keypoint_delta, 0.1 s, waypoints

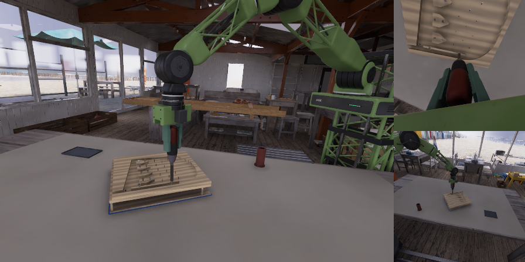R -65 218 563, 1 100 -1, 67 0 74, 32. Base. Camera 379, 1 26 96, 100 -5 0

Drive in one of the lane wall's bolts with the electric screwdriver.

R501503500520499524476499476 B500500500
